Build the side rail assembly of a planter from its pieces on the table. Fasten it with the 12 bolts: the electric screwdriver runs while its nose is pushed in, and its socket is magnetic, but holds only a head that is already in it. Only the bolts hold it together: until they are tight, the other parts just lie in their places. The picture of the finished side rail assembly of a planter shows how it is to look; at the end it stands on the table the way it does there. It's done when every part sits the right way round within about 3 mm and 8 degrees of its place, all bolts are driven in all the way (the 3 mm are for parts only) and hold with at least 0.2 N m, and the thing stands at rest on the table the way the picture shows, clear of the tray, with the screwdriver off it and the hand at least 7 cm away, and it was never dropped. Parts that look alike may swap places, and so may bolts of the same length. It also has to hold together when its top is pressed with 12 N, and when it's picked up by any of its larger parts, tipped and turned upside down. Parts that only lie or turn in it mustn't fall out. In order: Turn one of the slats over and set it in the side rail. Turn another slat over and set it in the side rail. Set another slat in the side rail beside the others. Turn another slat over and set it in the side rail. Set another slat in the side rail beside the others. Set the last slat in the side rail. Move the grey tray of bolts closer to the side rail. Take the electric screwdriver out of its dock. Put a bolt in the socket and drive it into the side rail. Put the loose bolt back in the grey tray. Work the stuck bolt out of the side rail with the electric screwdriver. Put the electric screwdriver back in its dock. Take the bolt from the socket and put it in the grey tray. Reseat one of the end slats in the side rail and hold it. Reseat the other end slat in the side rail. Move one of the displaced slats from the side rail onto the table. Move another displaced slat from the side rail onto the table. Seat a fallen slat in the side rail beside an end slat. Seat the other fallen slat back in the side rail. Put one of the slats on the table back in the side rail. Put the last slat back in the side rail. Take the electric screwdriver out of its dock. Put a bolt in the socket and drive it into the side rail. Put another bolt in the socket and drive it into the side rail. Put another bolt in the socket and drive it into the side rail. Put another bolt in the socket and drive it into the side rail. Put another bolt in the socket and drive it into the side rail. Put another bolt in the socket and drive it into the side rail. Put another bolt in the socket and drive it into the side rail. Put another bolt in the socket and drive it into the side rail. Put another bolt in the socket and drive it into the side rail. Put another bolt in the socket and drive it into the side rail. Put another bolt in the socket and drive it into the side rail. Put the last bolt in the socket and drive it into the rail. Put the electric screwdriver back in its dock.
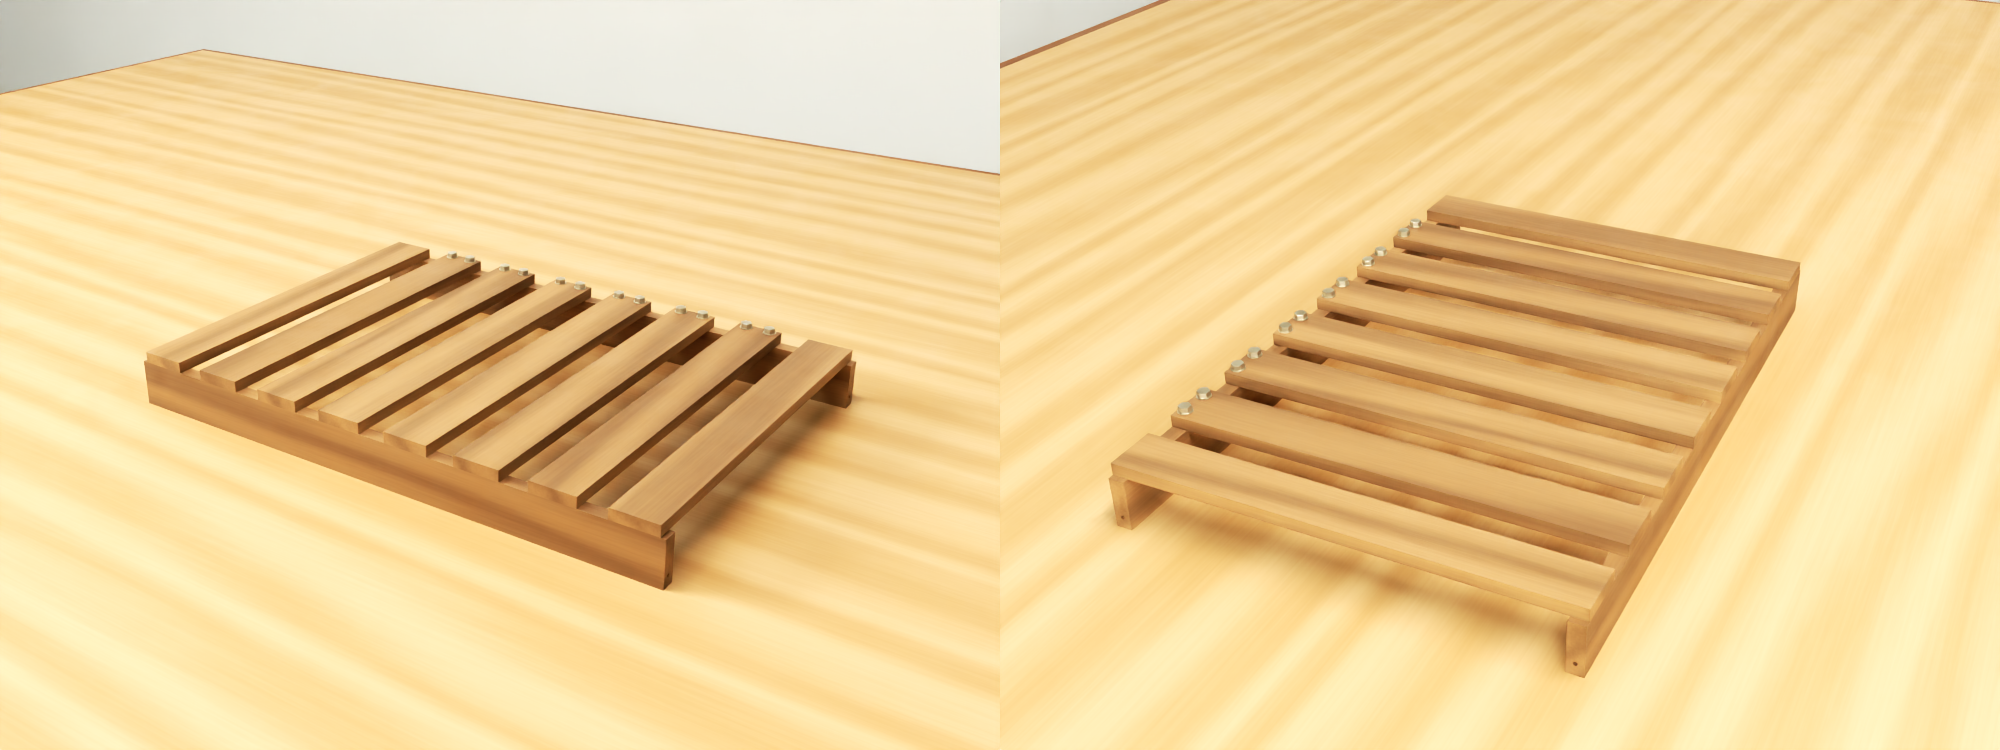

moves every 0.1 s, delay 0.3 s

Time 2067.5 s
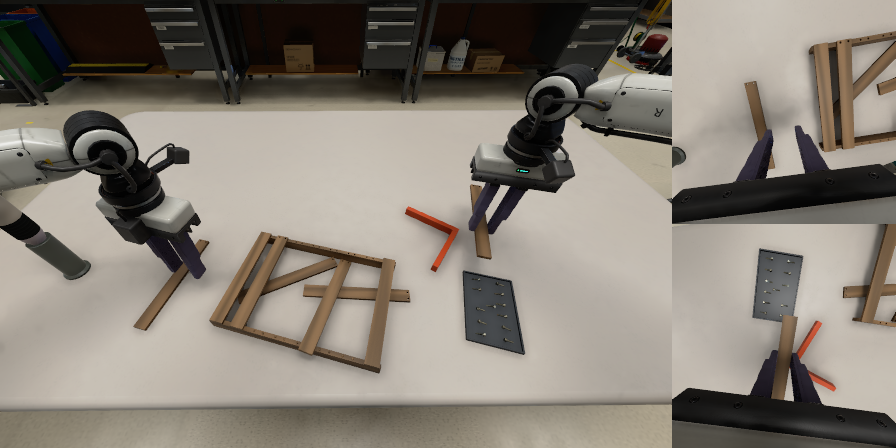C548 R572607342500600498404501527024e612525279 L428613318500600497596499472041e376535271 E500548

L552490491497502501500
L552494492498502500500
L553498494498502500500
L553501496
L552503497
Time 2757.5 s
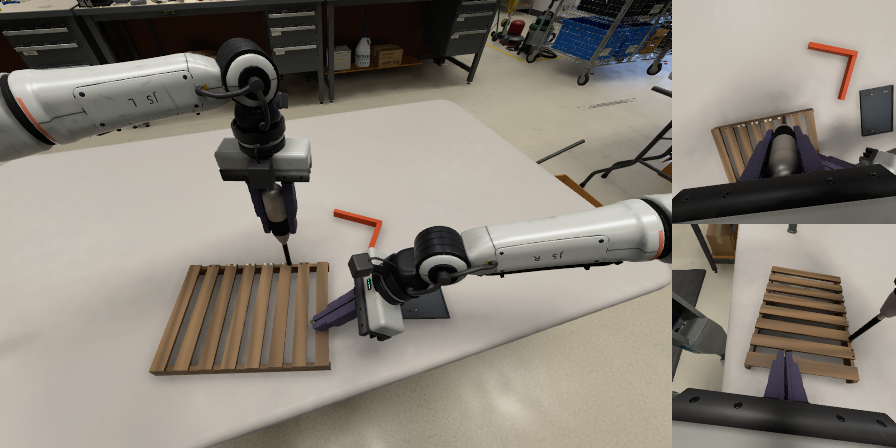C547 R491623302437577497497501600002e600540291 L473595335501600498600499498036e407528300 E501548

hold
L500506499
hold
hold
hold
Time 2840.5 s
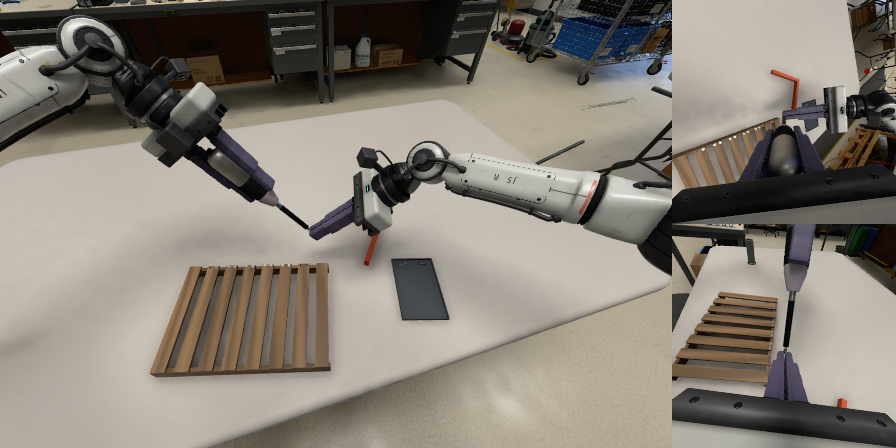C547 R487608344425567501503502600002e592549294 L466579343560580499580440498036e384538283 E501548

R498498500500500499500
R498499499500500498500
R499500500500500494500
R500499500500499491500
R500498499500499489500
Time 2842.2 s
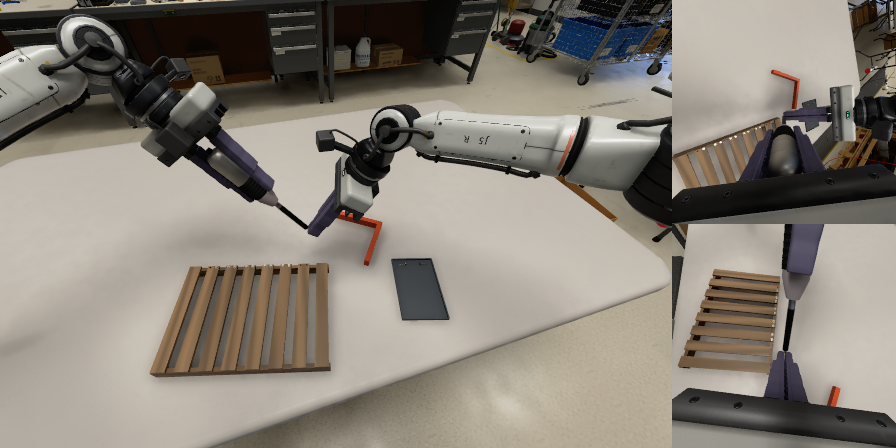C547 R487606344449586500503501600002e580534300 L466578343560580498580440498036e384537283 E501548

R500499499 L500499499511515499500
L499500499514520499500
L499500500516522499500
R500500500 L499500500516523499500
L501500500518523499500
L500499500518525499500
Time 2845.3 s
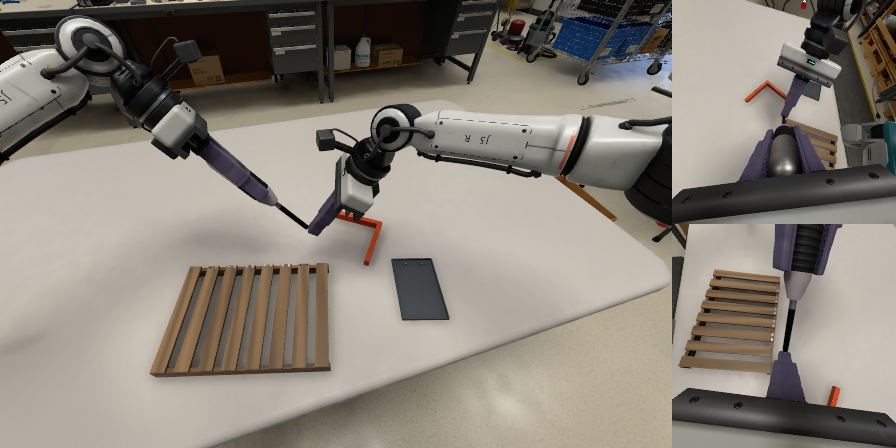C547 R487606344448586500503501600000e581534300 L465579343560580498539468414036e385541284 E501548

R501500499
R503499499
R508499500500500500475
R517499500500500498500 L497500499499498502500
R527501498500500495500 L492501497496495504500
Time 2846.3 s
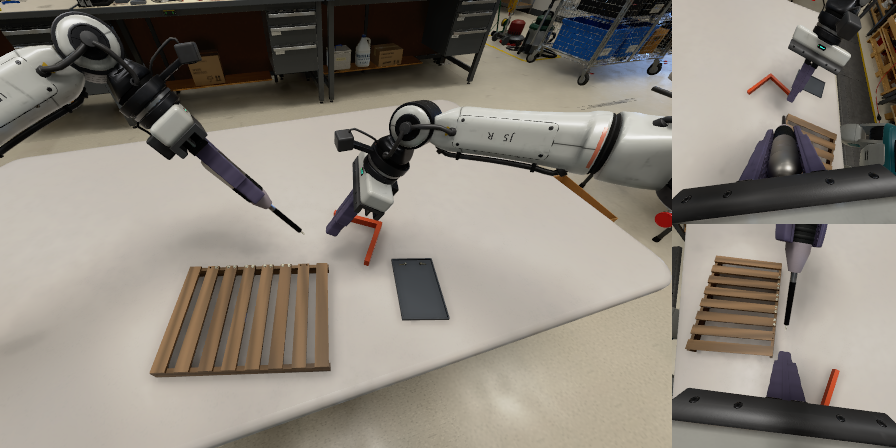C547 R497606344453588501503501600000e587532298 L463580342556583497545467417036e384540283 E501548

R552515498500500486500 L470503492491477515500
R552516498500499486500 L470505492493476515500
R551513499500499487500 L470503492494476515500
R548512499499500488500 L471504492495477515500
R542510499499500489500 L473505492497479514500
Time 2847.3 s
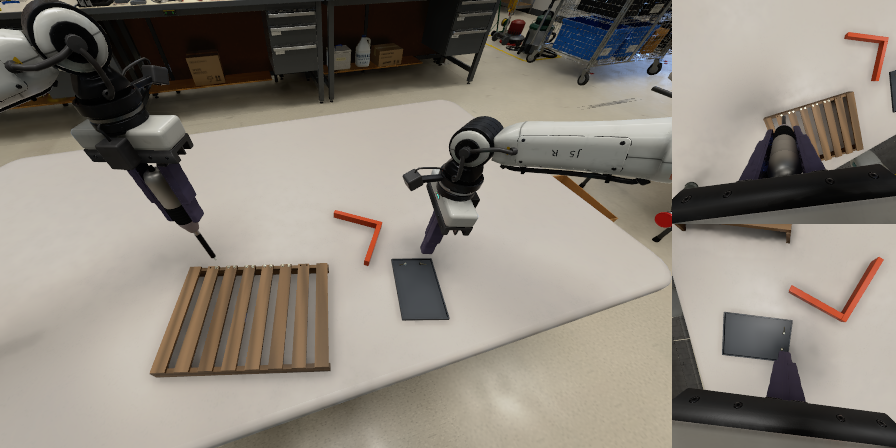C547 R550620342495600499502501600000e600527291 L432586333507600498599493489036e380531279 E501548

L501500499500500501500
hold
hold
hold
hold
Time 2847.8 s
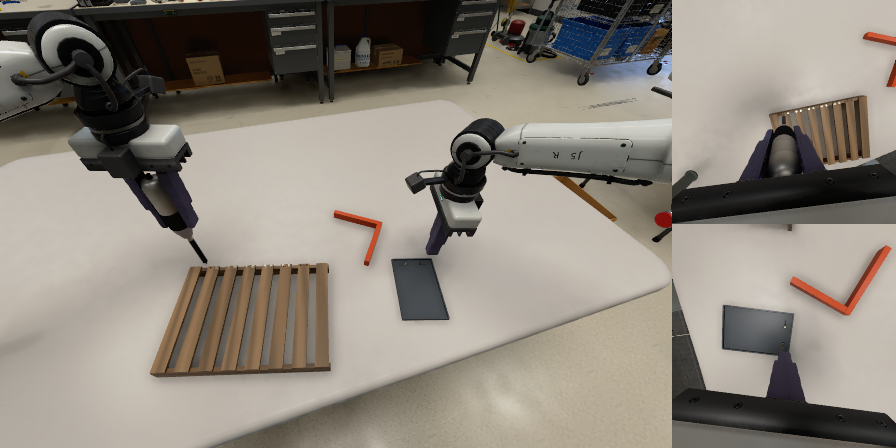C547 R553621342499600499502501600000e600527291 L429588332501600498600499498036e379532279 E501548

hold
hold
hold
hold
hold
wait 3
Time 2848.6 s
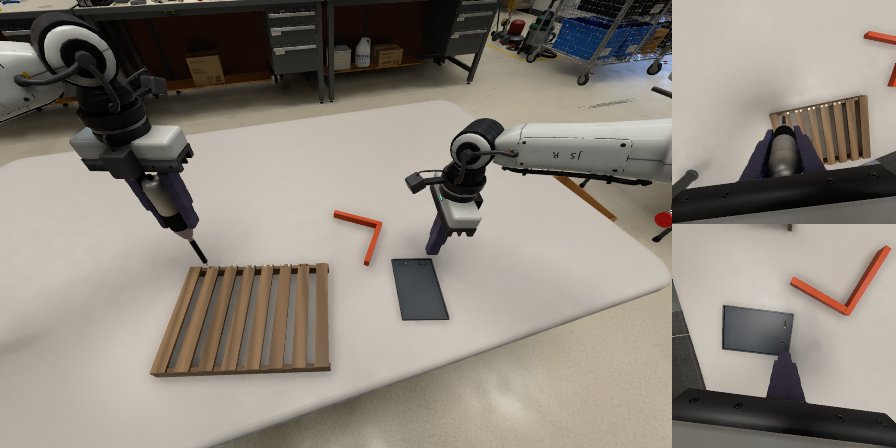C547 R553621342499600499502501600000e600527291 L429588332501600498600499498036e379532279 E501548

hold
hold
hold
hold
hold
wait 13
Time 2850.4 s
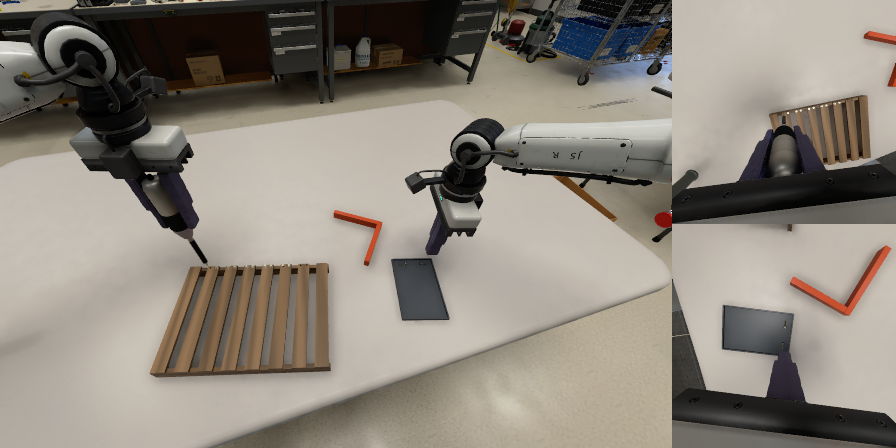C547 R553621342499600499502501600000e600527291 L429588332501600498600499498036e379532279 E501548

hold
hold
hold
hold
hold
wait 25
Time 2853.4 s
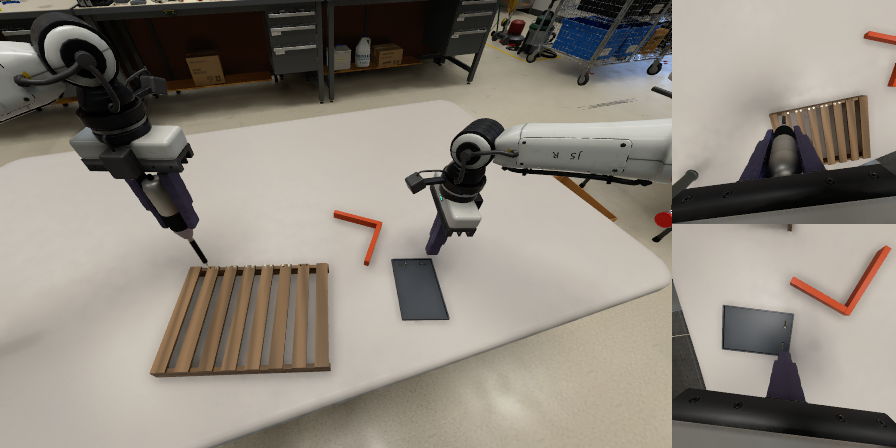C547 R553621342499600499502501600000e600527291 L429588332501600498600499498036e379532279 E501548

hold
hold
hold
hold
hold
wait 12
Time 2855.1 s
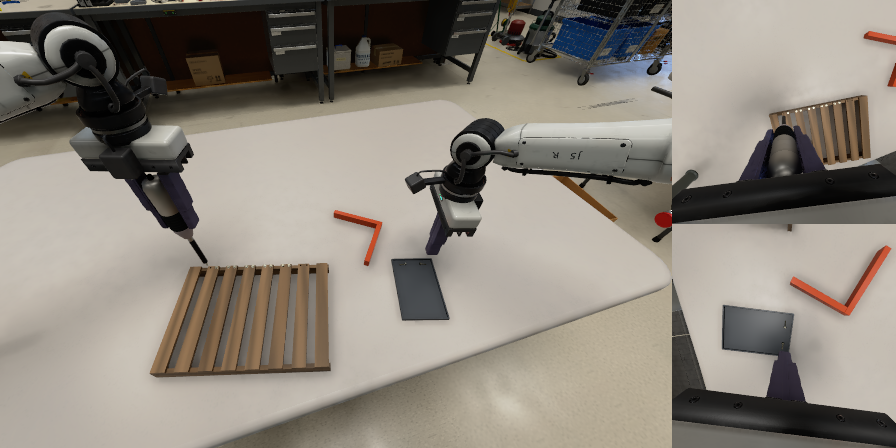C547 R553621342499600499502501600000e600527291 L429588332501600498600499498036e379532279 E501548

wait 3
R500501500 L500499500
R498504500 L500501501
R496510500 L500504501
R495515500 L500506501
R495517500 L500506501
R495516499 L500505501
R496512500 L500504500
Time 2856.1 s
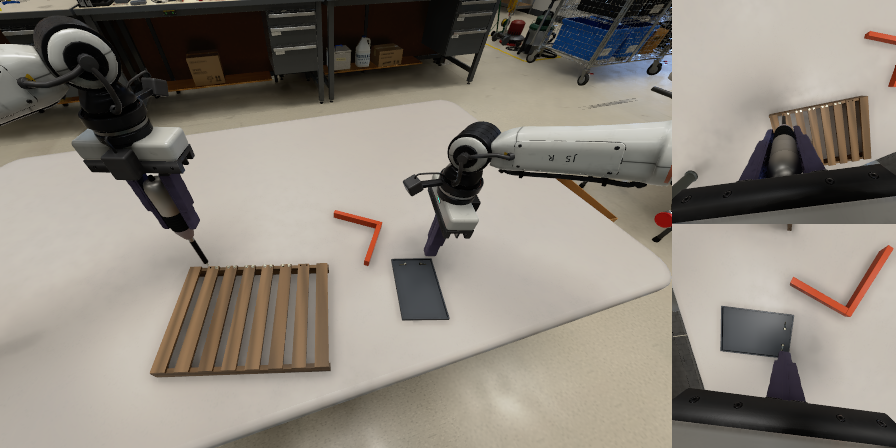C547 R552622342499600499502501600000e599528292 L429589333501600498600499498036e379532279 E501548

R498508500 L501502500
R499504500
R500502500
R500501499 L500499499
R500501497
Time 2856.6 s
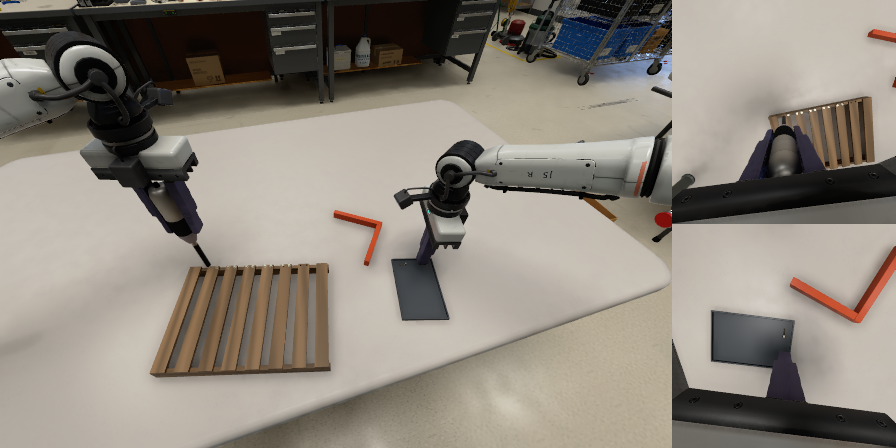C547 R550630342499600499502501600000e597532293 L429593333501600498600499498036e379533279 E501548

R499501495
R498501493
R498501491
R497501491
R497501492 L500499500499500500500
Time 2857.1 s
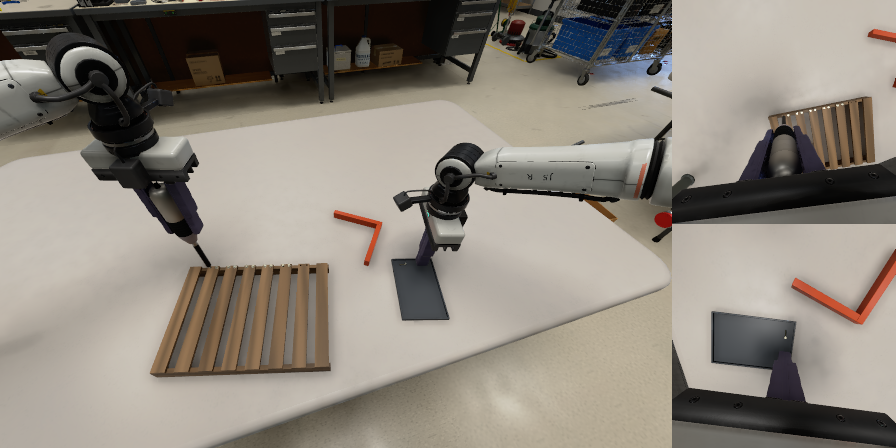C547 R549630341499600500502501600000e597532293 L429593333501600499600499498036e379533279 E501548

R498501494
R499500497
R500498499
R502493500500500500514
R505487500500502500510
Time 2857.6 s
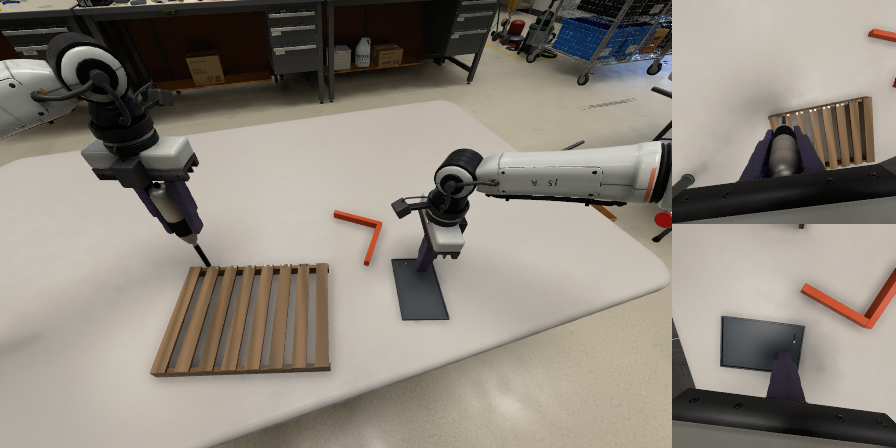C547 R548630337499600500502500600000e598532292 L429593333501600498600499498036e379534279 E501548

R508484501500503500500
R511484501500504500500
R510487501500504500500
R508491500500503500500
R505495500500502500500
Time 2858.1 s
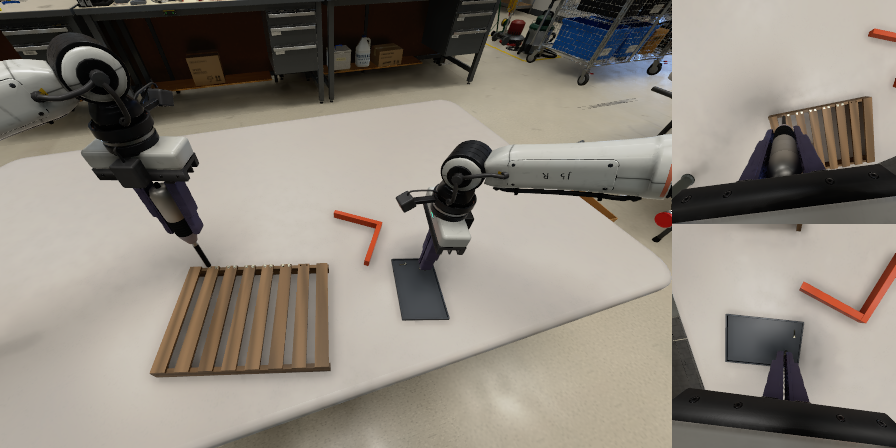C547 R550626337499600500505500600013e600529291 L429593333501600498600499498036e379534279 E501548

hold
hold
R500500500
hold
hold
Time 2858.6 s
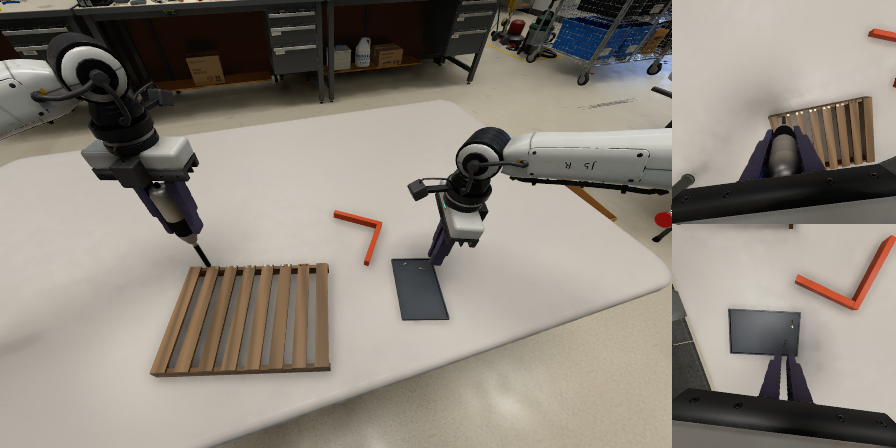C547 R553621337499600500509500600010e603527289 L429593333501600498600499498036e379534279 E501548

hold
hold
hold
hold
hold
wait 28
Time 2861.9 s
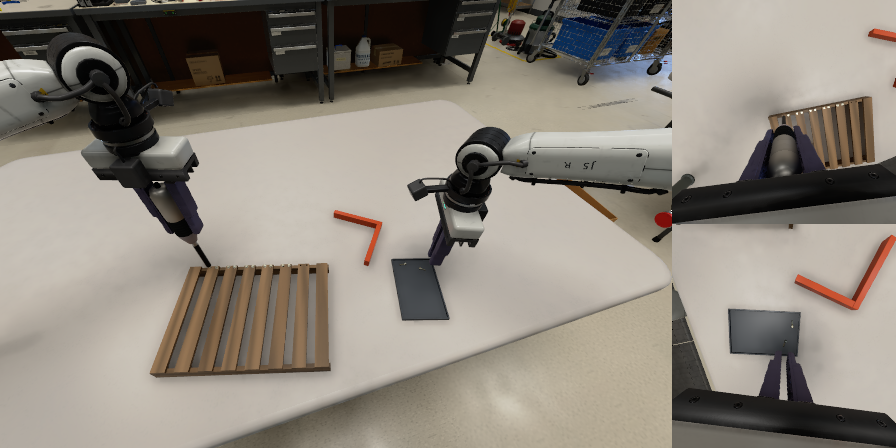C547 R553621337499600500509500600010e603527289 L429593333501600498600499498036e379534279 E501548

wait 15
R500501500
R499505500e497499502
R498511499
R498517499500501500500
R498521499
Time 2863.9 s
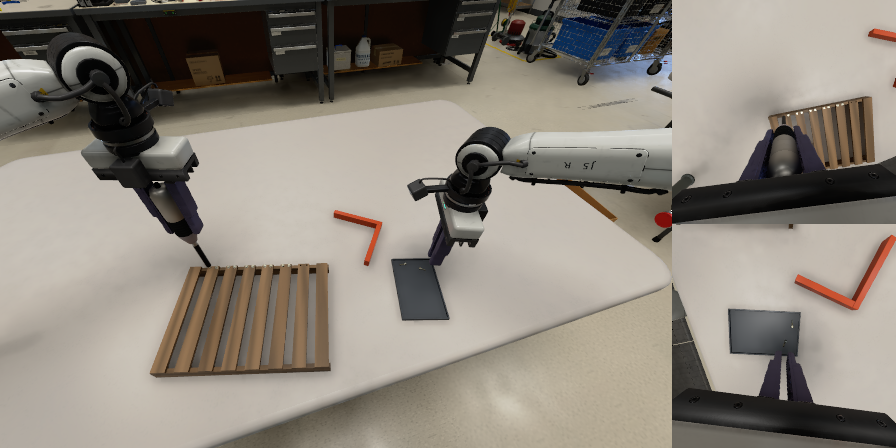C547 R553622337499600500509500600010e603527289 L429593333501600498600499498036e379534279 E501548

R498517499500501500500
R499512499
R500507500
R500504500
hold
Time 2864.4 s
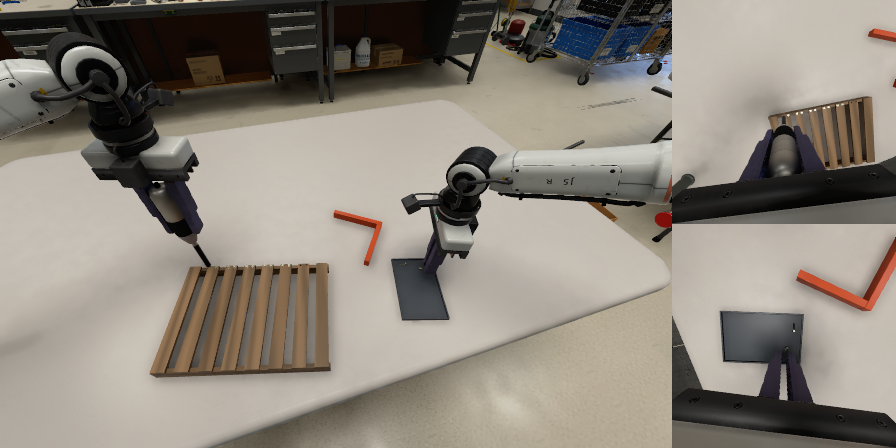C547 R552630337499600499511501599010e601531291 L429593333501600498600499498036e379533279 E501548

R499501500500500500490
hold
hold
hold
hold
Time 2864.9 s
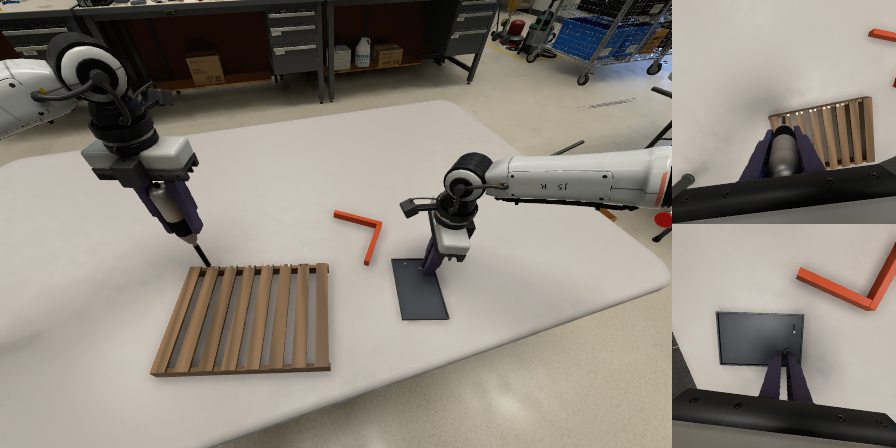C547 R552632337499600500511501599010e600532291 L429593333501600498600499498036e379533279 E501548

hold
hold
hold
hold
hold
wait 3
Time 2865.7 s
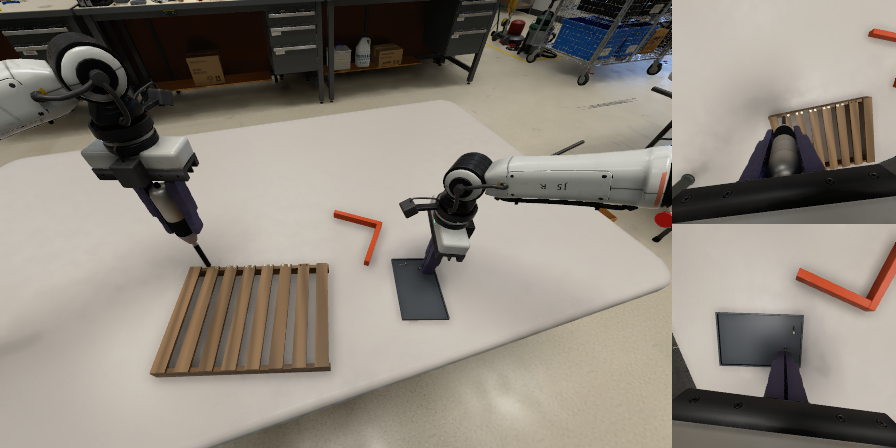C547 R552632337499600500511500599002e600532291 L429593333501600498600499498036e379533279 E501548

hold
R500497499 L500500499
R499493498 L501502499
R493487496500499502500 L500503499
R486484491500499505500 L500503500
R474486484500499509500 L500502500
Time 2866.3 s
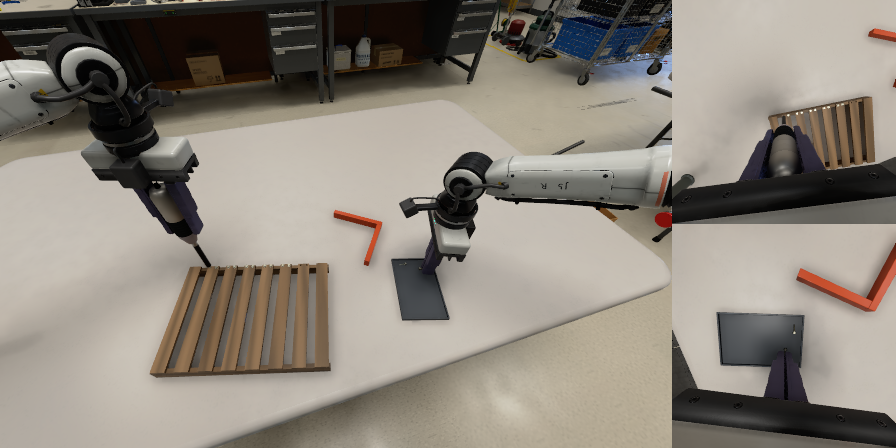C547 R552631337499600500511501599002e600532291 L429593333501600498600499498036e379534279 E501548

R463489479499498511500 L500504500
R458492476499497513500 L500505499
R455492474500497515500e506502496 L500505499
R454492473500497515500
R453492473500497515500
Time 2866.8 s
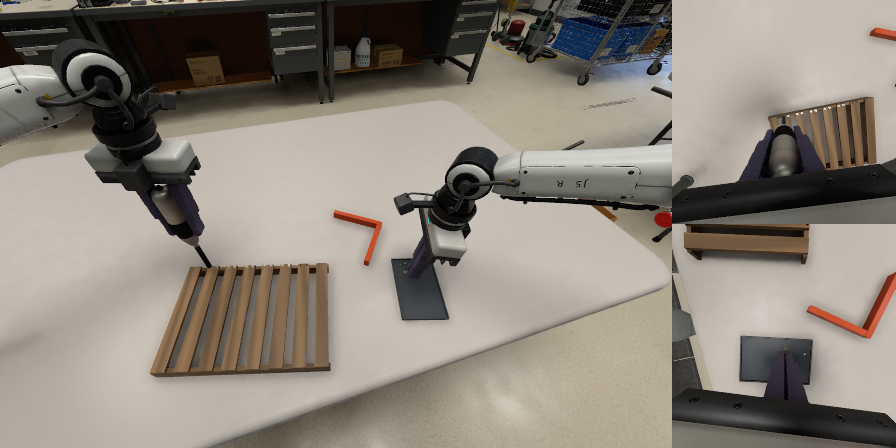C547 R538624329485599499508502600002e603530289 L429595333501600498600499498036e379534279 E501548

R452492473500497516500 L500505499
R452491473500498516500
R452491474500498515500
R454492475501497514500e493509505
R461496478501498513500 Le499501499
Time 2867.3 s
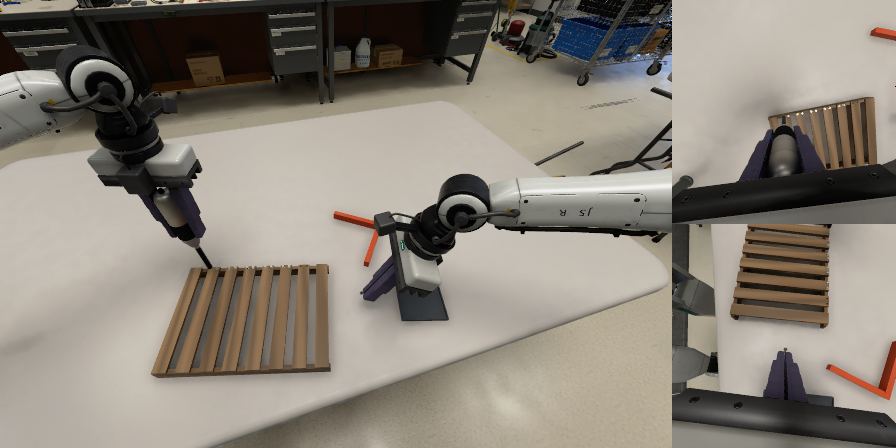C548 R516624315461592498503503600002e606536287 L430598333501600499600499497036e380536279 E501548

R471501482500499510500 L500504500
R482508489500499506500
R491513494500499503500
R497514498
R500512500
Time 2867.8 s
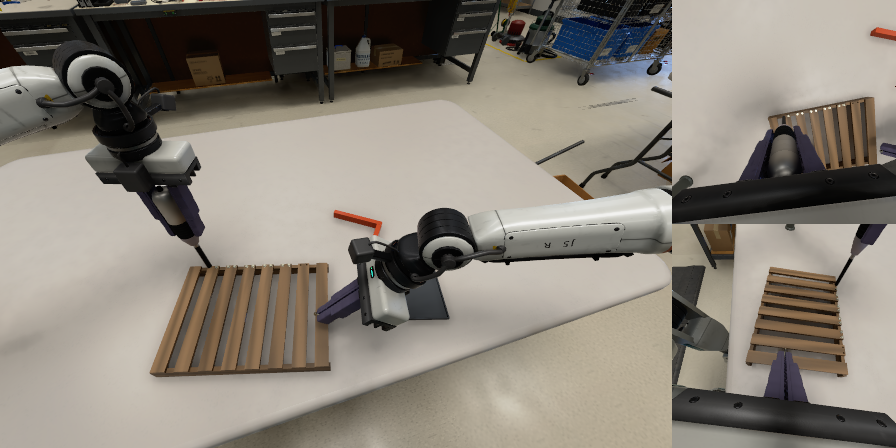C547 R492619303439579497498502600002e601539290 L429595333501600498600499498036e379533279 E501548

R501510501
R501508501
R501509501
R501510501500500499500
hold
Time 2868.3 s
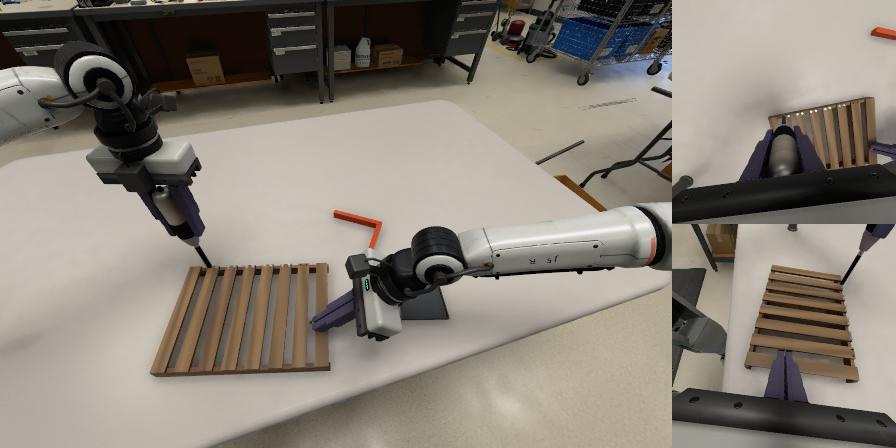C547 R490624302437578497497501600002e600543291 L429595333501600498600499498036e379534279 E501548

hold
hold
L500505499
hold
L499504500
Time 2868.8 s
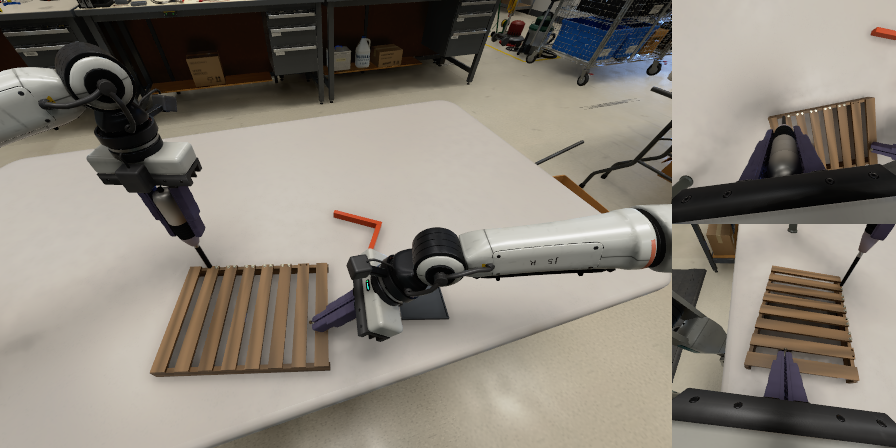C547 R490624302437577497497501600002e600544291 L429595333500600499600500498036e379534279 E501548

hold
L500504500
hold
L500505499
hold
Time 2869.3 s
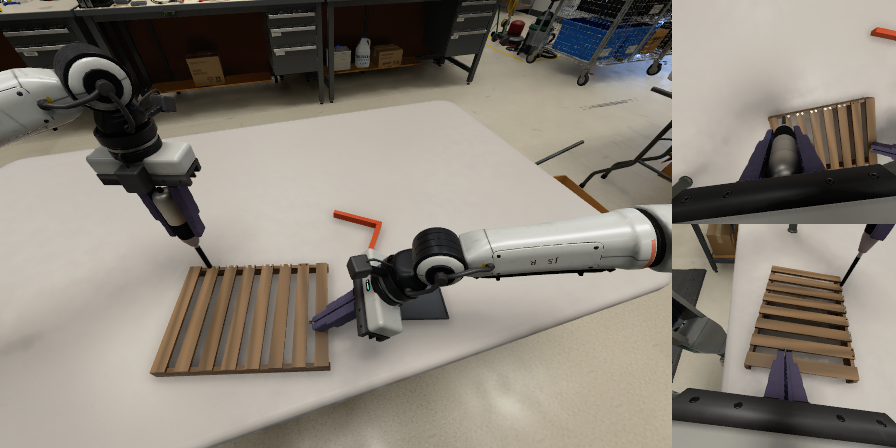C547 R490624302437577497497501600002e600544291 L429595333501600499600499498036e379534279 E501548

hold
hold
hold
hold
hold
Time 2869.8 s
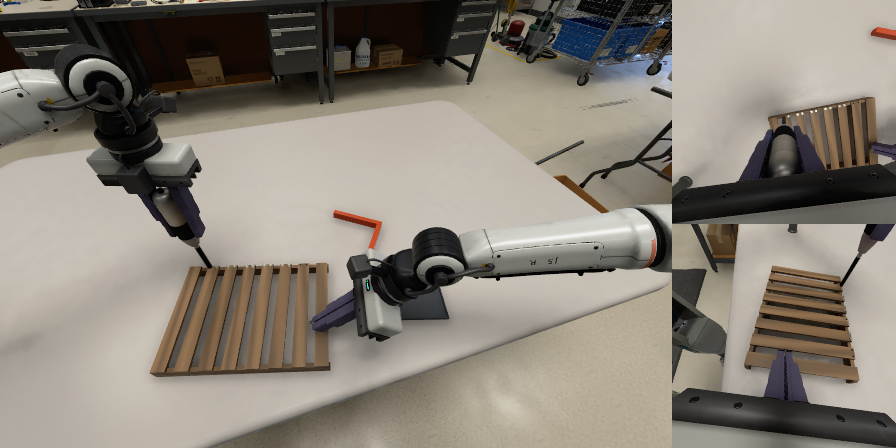C547 R490624302437577497497501600002e600544291 L429595333501600499600499498036e379534279 E501548

hold
hold
hold
hold
hold
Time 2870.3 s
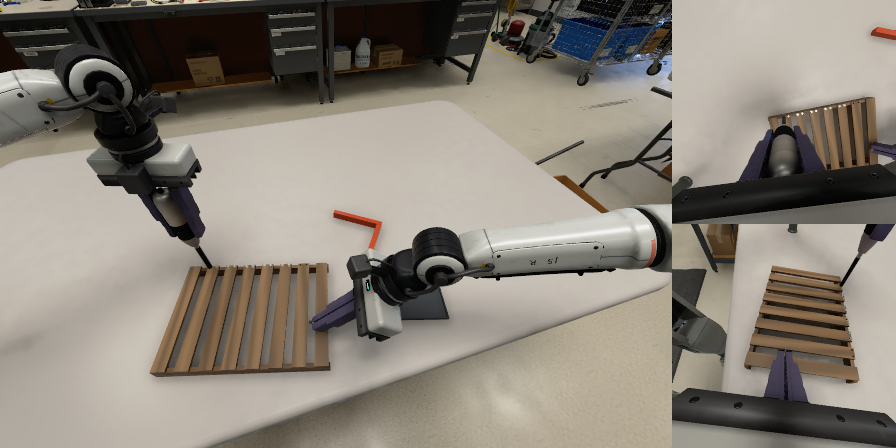C547 R490624302437577497497501600002e600544291 L429596333501600499600499498036e379534279 E501548

hold
hold
hold
hold
hold
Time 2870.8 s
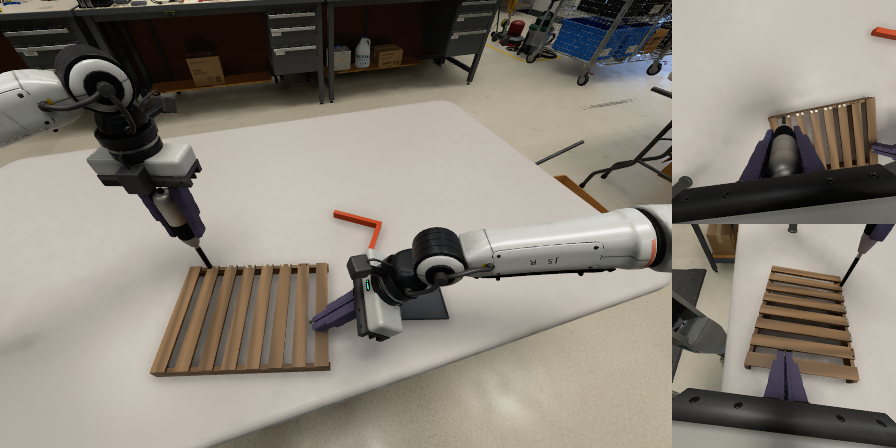C547 R490624302437577497497501600002e600544291 L429596333501600499600499498036e379534279 E501548

L500505499
L500505500
L500505500
hold
hold
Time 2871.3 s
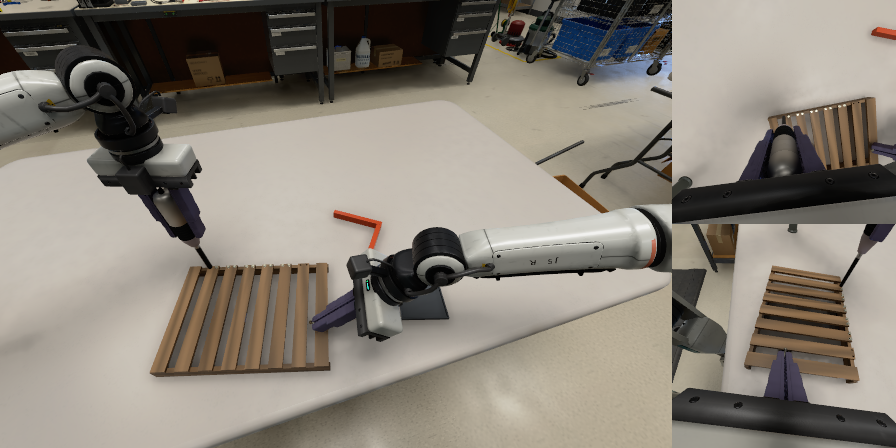C547 R490624302437577497497501600002e600544291 L429596333501600499600499498036e379534279 E501548

L500505499
hold
L500506500
hold
L500506499
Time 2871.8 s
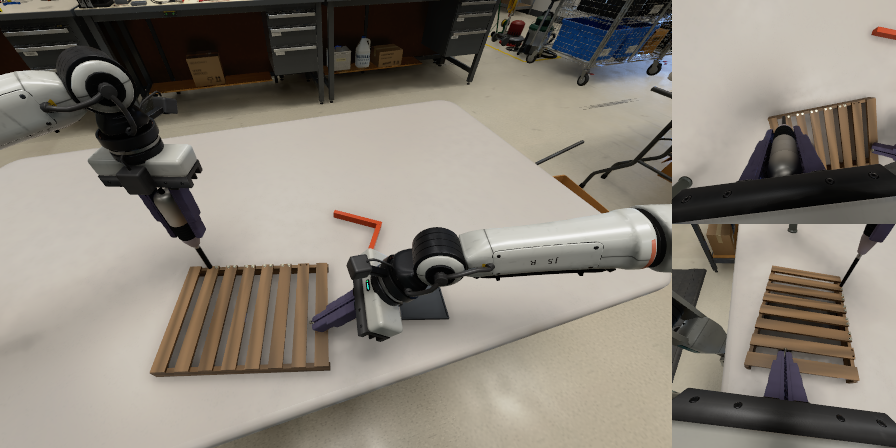C547 R490624302437577497497501600002e600544291 L429596333500600499600500498036e379534279 E501548

hold
hold
hold
hold
hold
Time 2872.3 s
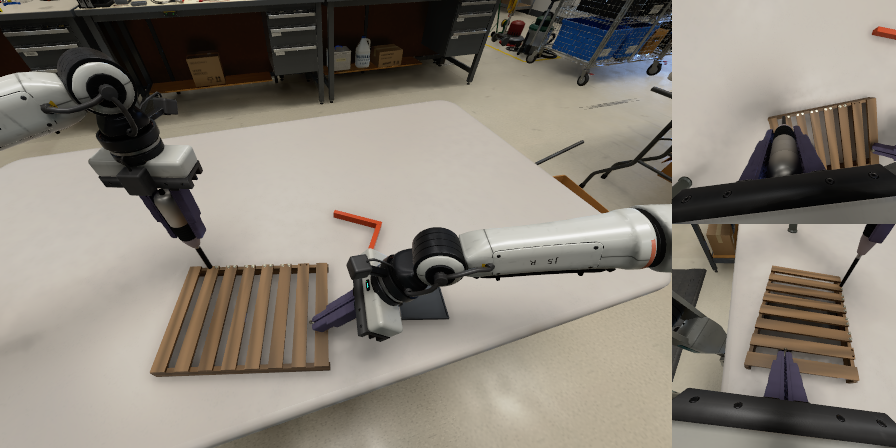C547 R490624302437577497497501600002e600544291 L429596333500600499600500498036e379534279 E501548

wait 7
L500505500
L500502500
L499499500
L497499500499500497500
L495499500499500495500
L493500500499500493500
L492500500499500493500
L495499500499500495500
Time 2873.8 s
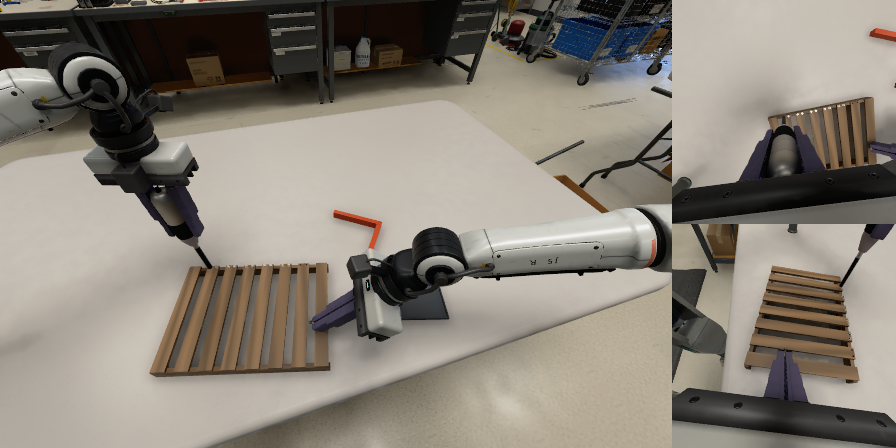C547 R490624302437577497497501600002e600544290 L428595333503600499600497498036e378534278 E501548

hold
hold
hold
hold
hold
